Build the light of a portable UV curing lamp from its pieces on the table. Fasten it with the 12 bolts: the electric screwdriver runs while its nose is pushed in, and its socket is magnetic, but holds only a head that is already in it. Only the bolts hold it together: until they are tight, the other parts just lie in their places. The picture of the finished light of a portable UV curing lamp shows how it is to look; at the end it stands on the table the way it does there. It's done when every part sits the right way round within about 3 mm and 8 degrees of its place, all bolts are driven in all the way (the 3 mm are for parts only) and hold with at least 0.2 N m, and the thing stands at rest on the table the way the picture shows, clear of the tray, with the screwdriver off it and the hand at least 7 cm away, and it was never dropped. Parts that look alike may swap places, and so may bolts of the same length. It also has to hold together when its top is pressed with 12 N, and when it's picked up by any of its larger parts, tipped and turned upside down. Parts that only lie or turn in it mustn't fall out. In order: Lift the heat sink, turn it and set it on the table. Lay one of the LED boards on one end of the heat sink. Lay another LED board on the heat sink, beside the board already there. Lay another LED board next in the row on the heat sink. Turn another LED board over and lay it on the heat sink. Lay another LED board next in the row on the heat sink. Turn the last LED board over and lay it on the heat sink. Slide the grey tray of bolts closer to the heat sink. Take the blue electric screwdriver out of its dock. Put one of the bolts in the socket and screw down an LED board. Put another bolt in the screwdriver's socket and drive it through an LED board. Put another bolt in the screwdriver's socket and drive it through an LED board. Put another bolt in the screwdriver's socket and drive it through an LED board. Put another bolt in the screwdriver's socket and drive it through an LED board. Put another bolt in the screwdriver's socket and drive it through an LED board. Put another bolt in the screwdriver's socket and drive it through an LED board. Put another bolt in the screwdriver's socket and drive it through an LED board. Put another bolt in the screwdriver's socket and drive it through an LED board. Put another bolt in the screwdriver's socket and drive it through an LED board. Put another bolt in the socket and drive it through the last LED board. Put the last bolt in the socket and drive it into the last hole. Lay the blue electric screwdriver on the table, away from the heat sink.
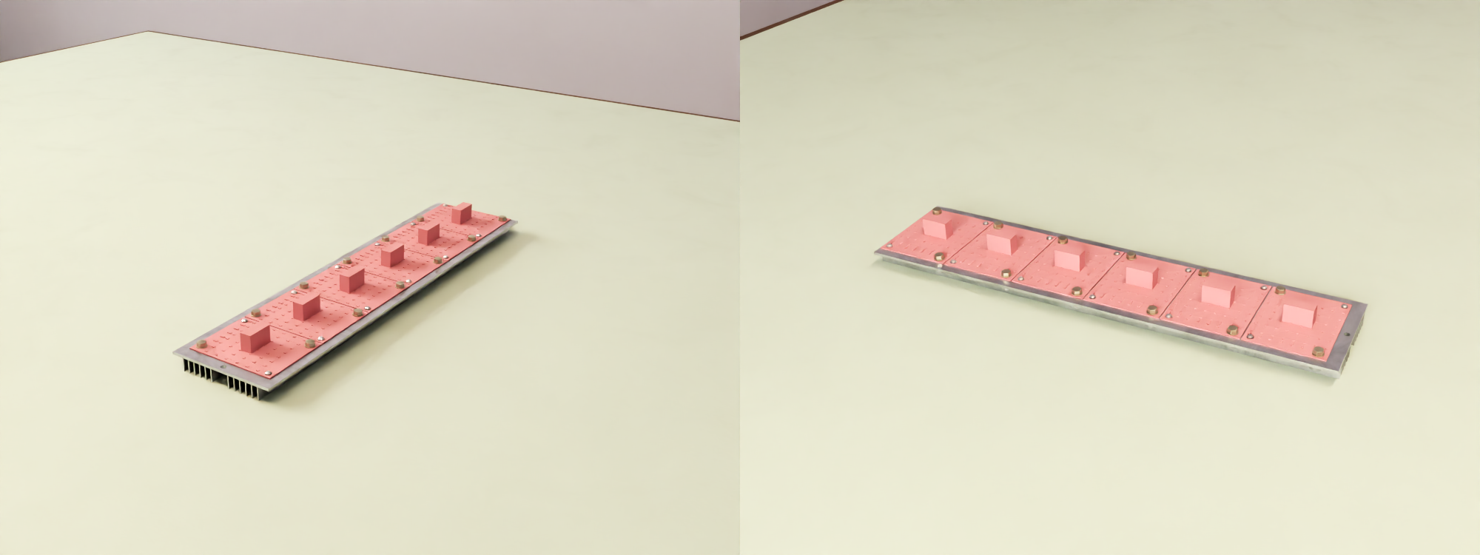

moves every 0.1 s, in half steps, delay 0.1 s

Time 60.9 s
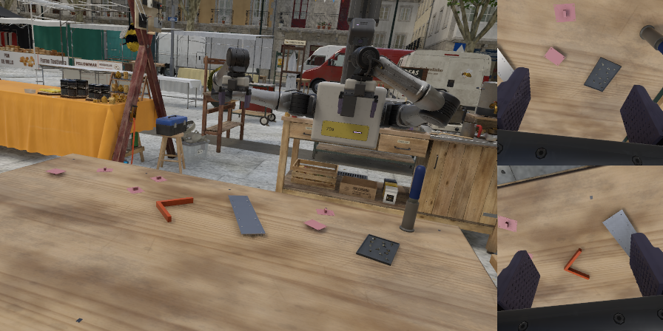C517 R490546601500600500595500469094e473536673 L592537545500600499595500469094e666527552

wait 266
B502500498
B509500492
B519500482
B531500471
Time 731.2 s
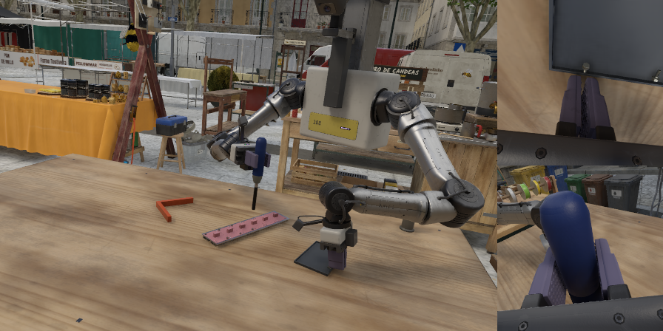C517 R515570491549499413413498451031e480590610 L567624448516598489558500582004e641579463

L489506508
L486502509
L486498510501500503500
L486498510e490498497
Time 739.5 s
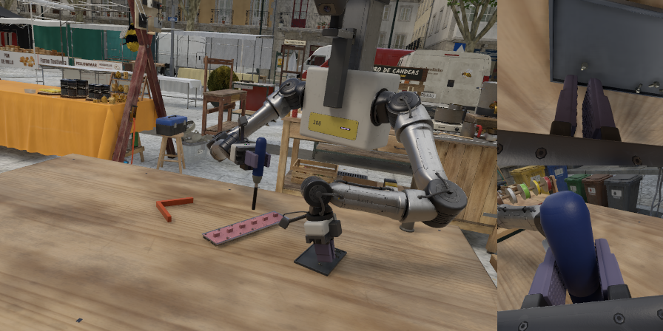C517 R515570491549499413413498451031e480590610 L561622452526595482557500582010e631580463

L505516496
L505512496
L501508498
L500504500
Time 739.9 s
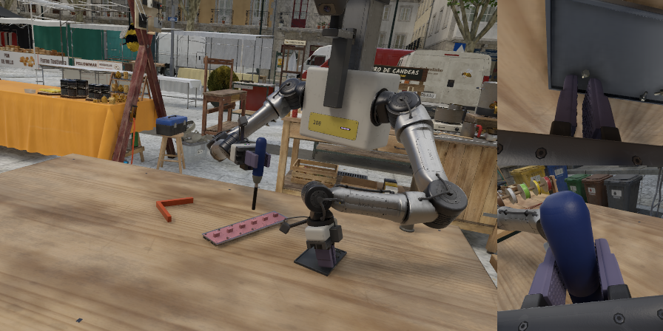C517 R515570491549499413413498451031e480590610 L562625451527595482557500582010e632581463

L500504500
L500502500500500500497
hold
hold
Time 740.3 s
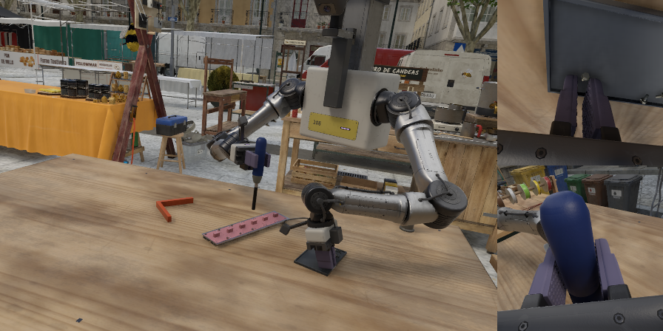C517 R515570491549499413413498451031e480590610 L562626451527595482557500582010e632582463

hold
L498502499500500500497
hold
hold
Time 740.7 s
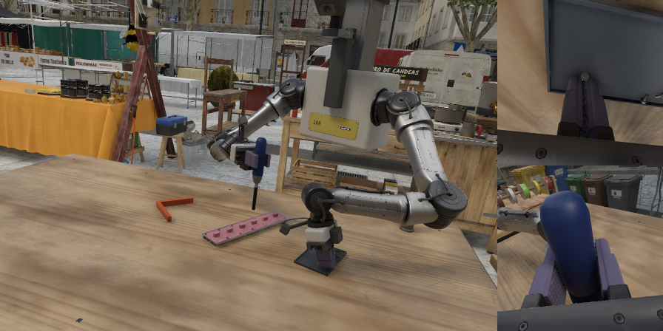C517 R515570491549499413413498451031e480590610 L562626451527595482557500582002e632582463

hold
hold
L500502500500500500509
hold
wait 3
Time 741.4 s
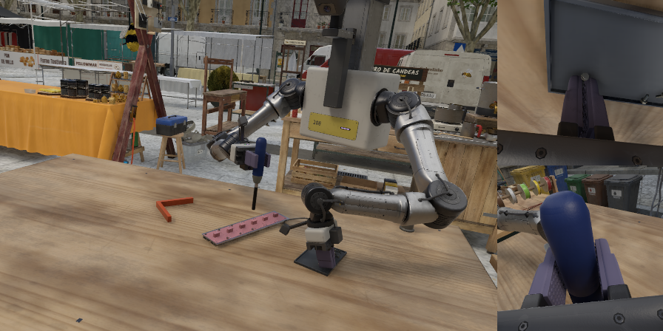C517 R515570491549499413413498451031e480590610 L562626451527595482557500582002e632582463

hold
hold
L500502500500500500509
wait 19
R499496502 L500500500500504500500
R494482512 L500492500504516502500
R485466524501500498500 L497480501506534501500
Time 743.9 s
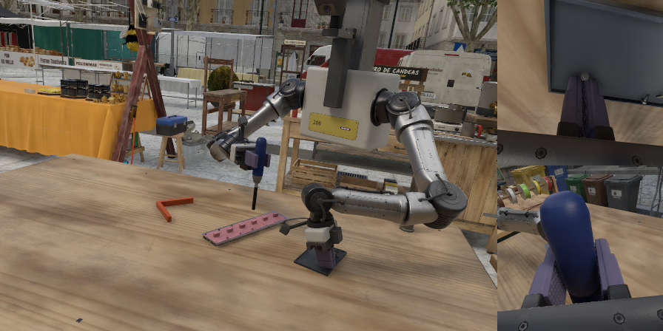C517 R515570491549499413413498451031e480590610 L562626451526595482558500582003e632582463

R476448537 L494464499511560501500
R471438546499500497500e466460539 L491454500512582502500e522458475
R477442544499500497500 L493450501511596501500
R485458533 L494452503508604502500
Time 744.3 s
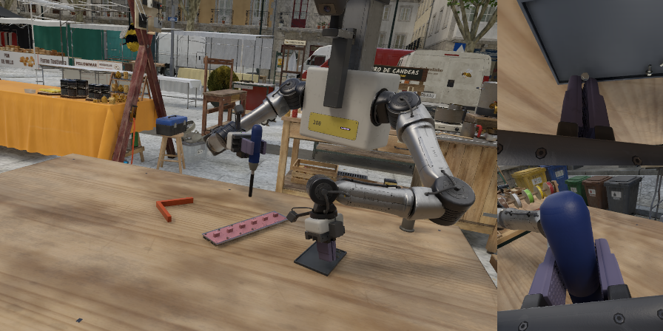C517 R511560499549498413413499451031e474584616 L560619451517596479585496553003e635576460

R494478515 L491458509504608500500
L485466517499608497500
L477476526495606497500e511470488
L473484534490606497500
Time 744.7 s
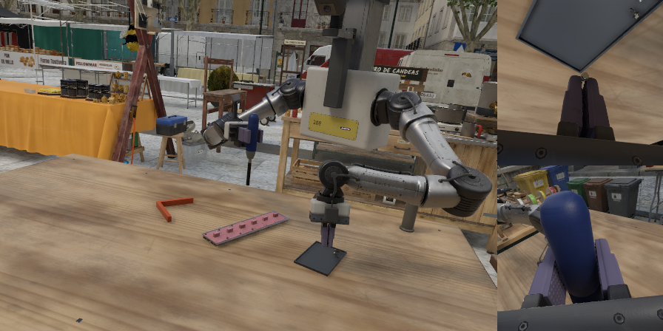C517 R509555503549498413413500451031e471581620 L558611454500597475598495479003e640568457

R499500502 L471490539486606497500
L467494546481606497500
L463494549477604497500
L463494549473604495500e483486493
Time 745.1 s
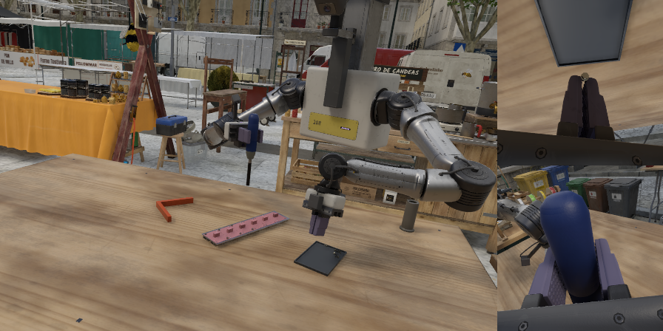C517 R509555503549498413413500451031e471581620 L552608462482595473556487418003e640564455

L462494548470602493500
L464494547465600493500
L464494547460598495500
L464494547455598495500e473482495
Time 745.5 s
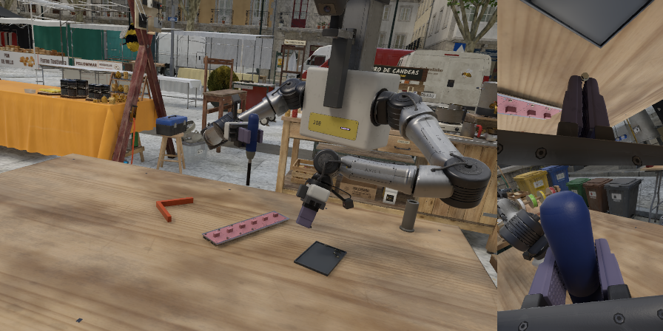C517 R509555503549498413413500451031e471581620 L545607473465590473487466407003e636562454

L466496548452596493500
L466496548447594493500
L465496549445590494500
L463496549440588494500
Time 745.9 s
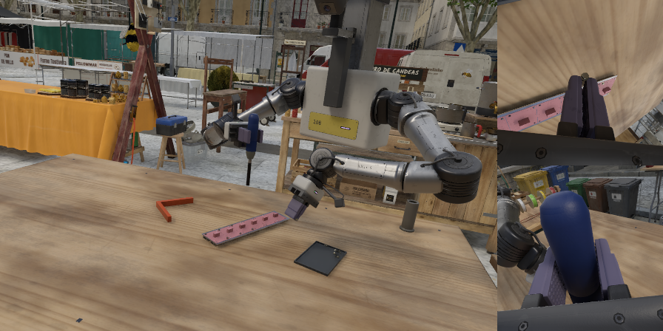C517 R509555503549498413413500451031e472581620 L538606483450582473433443453003e630559453

L465496549436586494500e448474496
L467494546433582494500
L468492544429580493500
L467492546425576492500
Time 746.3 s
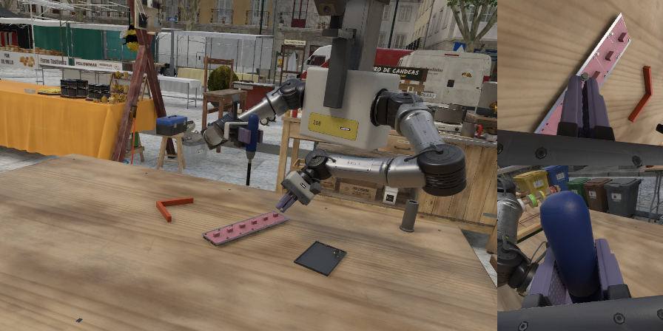C517 R509555503549498413413500451031e471581620 L531606492436572473423442528003e619554452

L466494548422572493500
L464496547424568494500
L458496541435554495500
L451498533452538497500e424472524
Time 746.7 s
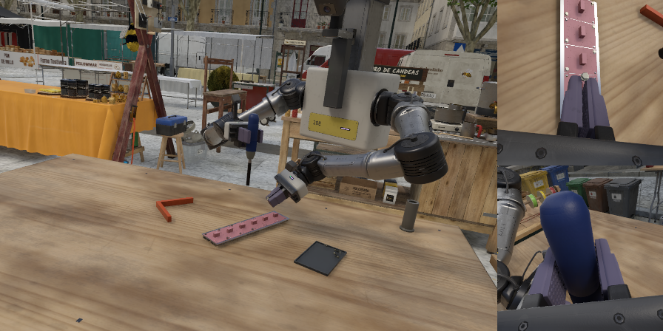C517 R509555503549498413413500451031e471581620 L524604501425560473452479585003e605548454

L444502525474520498500
L443504518
L455504513
L472502506
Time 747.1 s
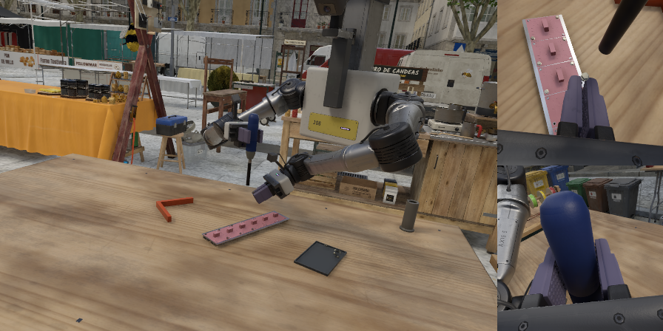C517 R509555503549498413413500451031e471581620 L513605507421556473468501595003e591545459

L487502502
hold
hold
hold
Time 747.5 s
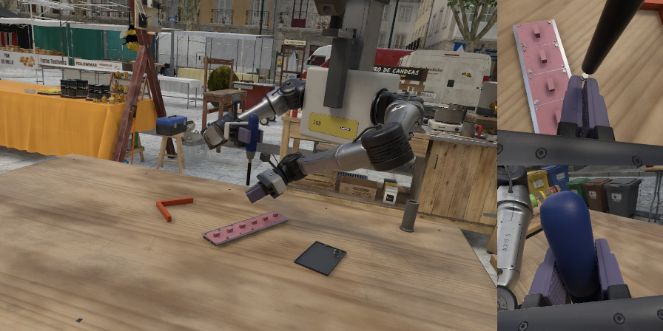C517 R509555503549498413413500451031e471581620 L509605508421556473468500595003e588545461

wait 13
R500500500
R495508504
R494516508
R495518506
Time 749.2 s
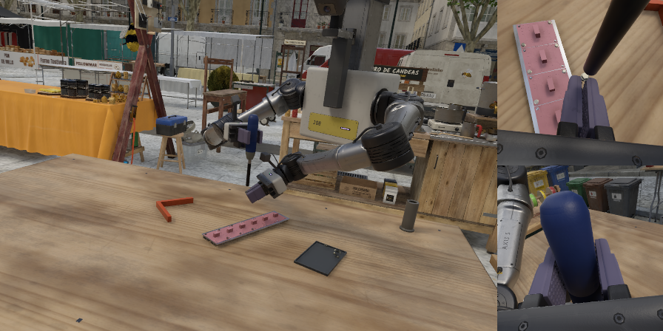C517 R508556504549498413413500451031e472581620 L509605508421556473468500595003e588545461

R499516502
R500514500 L501498498
R500510500 L499498497498500504500
R500506500 L496500498495500513500
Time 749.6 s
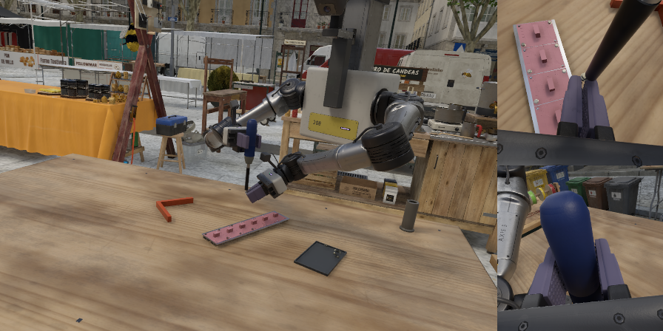C517 R508559504549498413413500451031e473584622 L509605508421556473468500595003e589545460

R500504500 L494502499492500525500
R500504500 L494500499489500530500
L494500499489500530500
R500502500 L494500499491500531500
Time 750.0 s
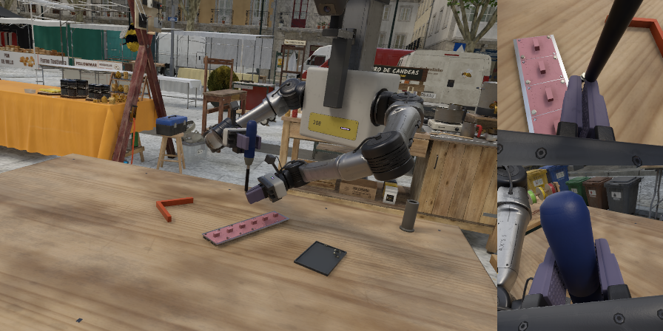C517 R508560504549498413413500451031e473584622 L508605507413540470468501595003e590551461

R500504500 L494498499491500531500
L495498497489500530500
L495498497489500530500
L494498499491500531500
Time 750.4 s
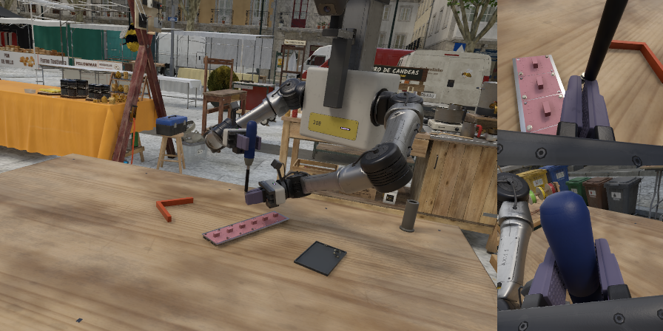C517 R508561504549498413413499451031e474585622 L507606507407518468468501595003e591559463

L494498499491500529500e495524513
R497502501
R497504501 L498498499497500505500
R498504499 L500498500499500502500
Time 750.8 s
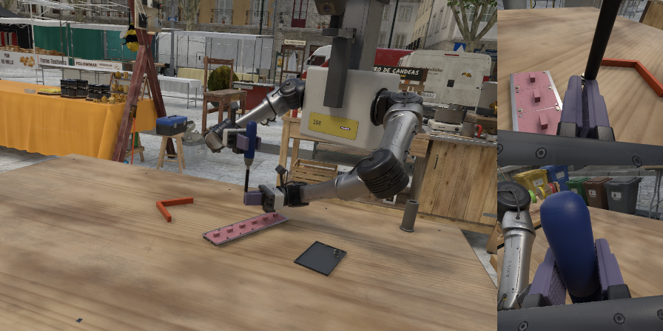C517 R508561504549498413413500451031e474585622 L506606507405502468468501595003e591564465

R498500499
R498494499
R500488500
R500486500
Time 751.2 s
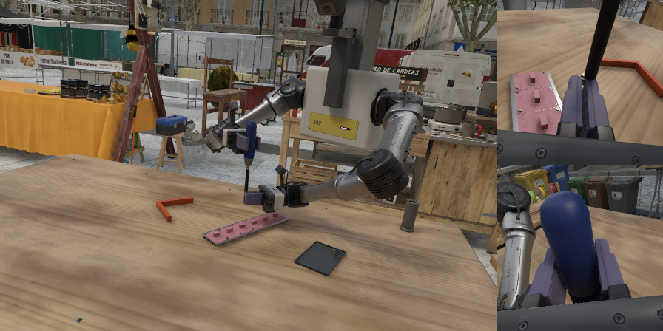C517 R508560504549498413413500451031e474585622 L506606507405501468468501595003e591564465

R500486500
hold
R500494500
hold
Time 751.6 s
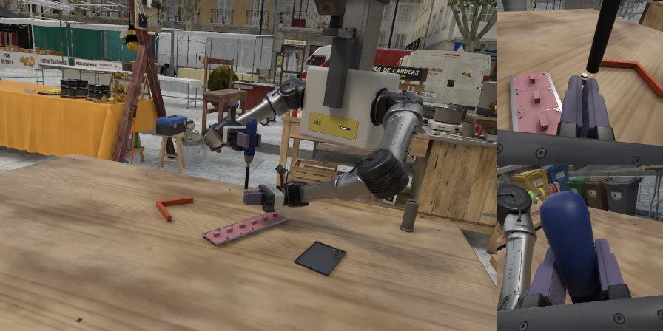C517 R508559504549498413413500451031e473583622 L506605507405501468468501595003e591564465

hold
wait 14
R500504496
R498510490
R500510491 L501498498
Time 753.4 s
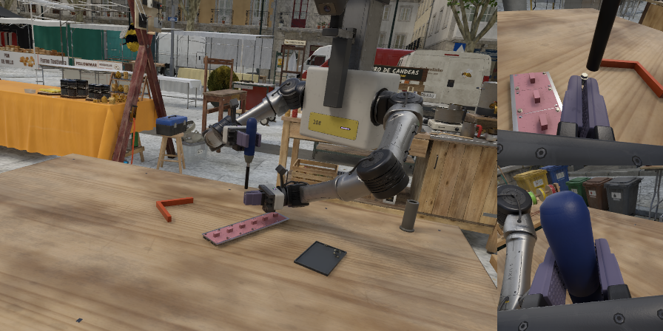C517 R508559504549498413413500451031e473583622 L506606507405501468468501595003e591564465

R500508496
hold
R501504503
hold
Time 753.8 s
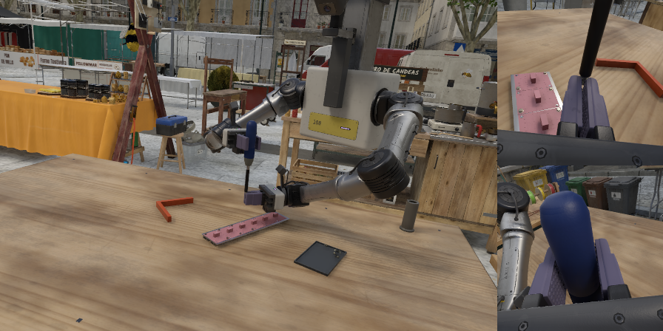C517 R508560503549498413413500451031e474584621 L506605507405501468468501595003e591564465

R498502504
R496502500 L498498499
R495502497
R497500496
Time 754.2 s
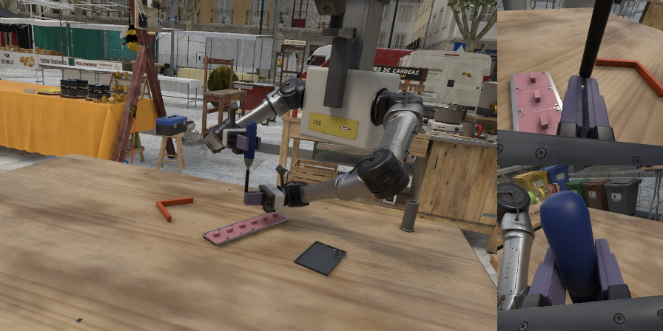C517 R508561503549497413413500451031e474585621 L506606507405502468468501595003e591564465

R502500496
R503500499
R504500502
R502502501
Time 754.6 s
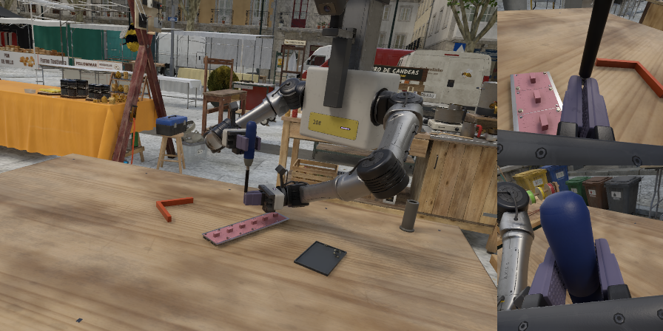C517 R508561503549498413413500451031e474584621 L506606507405501468468501595003e591564465

R500504500
R498508499
R498512499
R498510499
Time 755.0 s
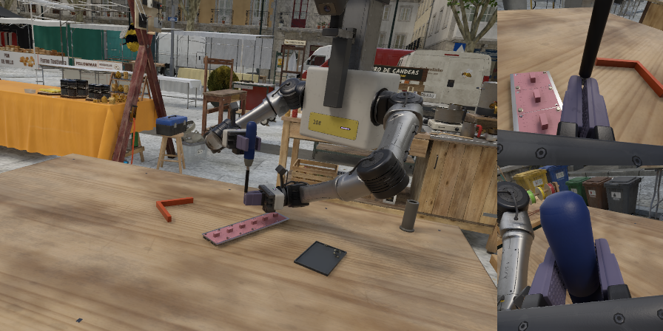C517 R508561503549498413413500451031e474585621 L506606507405502468468501595003e591564465

R498508499
hold
hold
hold
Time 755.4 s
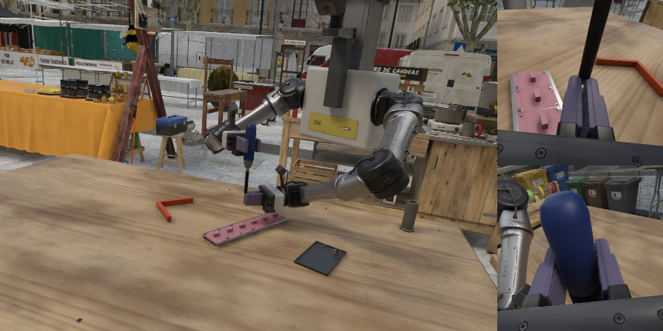C517 R508562503549498413413500451031e475586621 L506606507405502468468501595003e591564465

hold
R498500499
R498496499
R498496499
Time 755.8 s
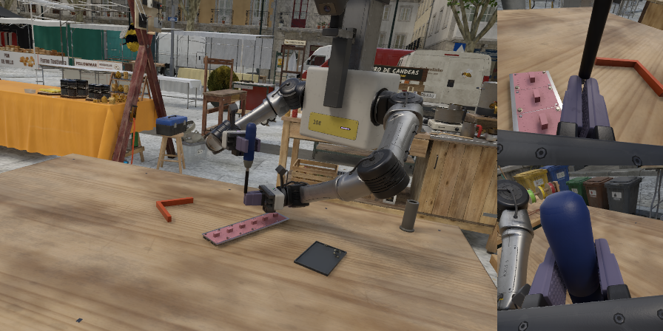C517 R508562503549498413413500451031e475586621 L506606507405502468468501595003e591564465

R500498500
hold
hold
hold
hold
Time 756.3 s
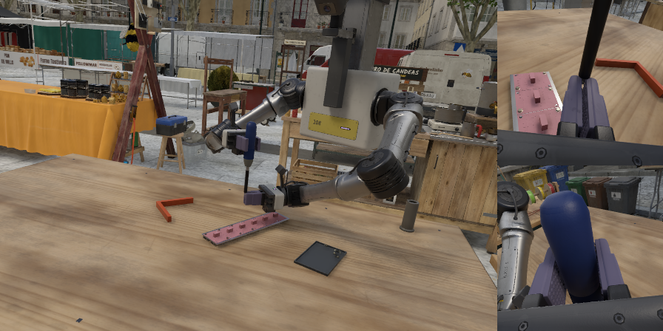C517 R508561503549498413413500451031e474585621 L506606507405502468468501595003e591564465

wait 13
L500498500500500500514
L500498500500500500511
hold
hold
hold
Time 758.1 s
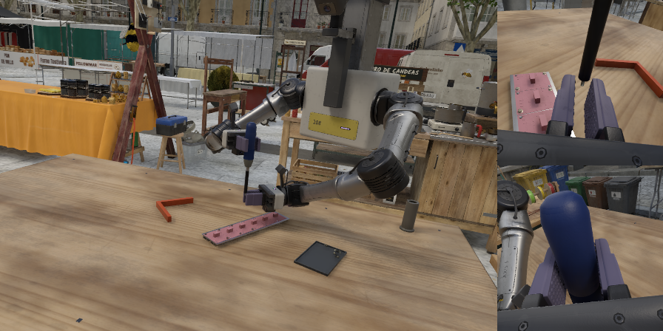C517 R508562503549498413413500451031e474585621 L506605507405501468468501595017e591564465

L500502500
hold
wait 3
L508502502501500494500
L524504510503502486500
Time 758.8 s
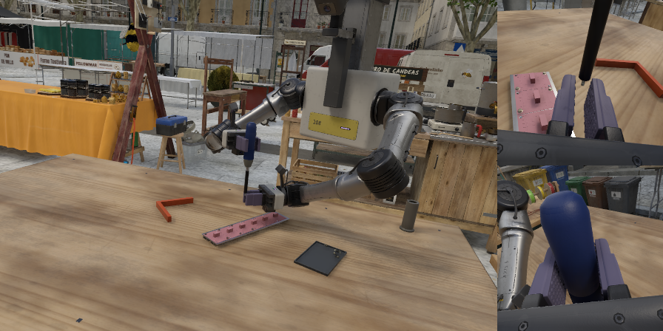C517 R508561503549498413413500451031e474585621 L506605507405502468468501595014e591564465

R500504500 L541516512509506471500
R500514500 L554540513514510456500
R502532501 L554552510513510453500
R502550501 L541554508511510461500e511478488
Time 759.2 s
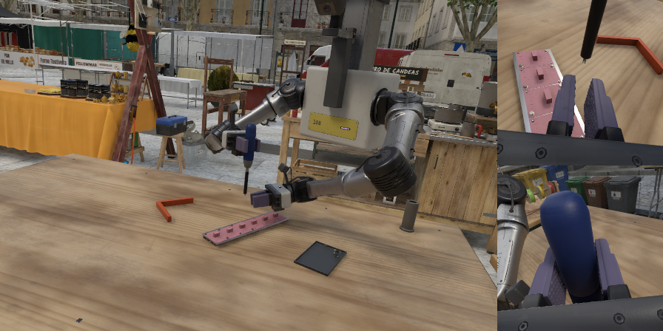C517 R508563503549498413413500451031e475586621 L513609509406522472472501596014e595561462

R501564503 L522538505508506475500
R502566501 L509518500505502487500
R503558499
R501542498
